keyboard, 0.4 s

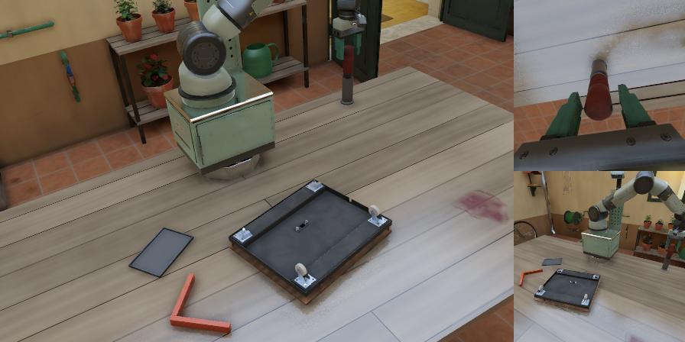R 251 680 1593, 0 100 0, -87 0 -49, 56. Camera 869, -5 58 81, 100 9 0

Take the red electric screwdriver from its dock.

> f27
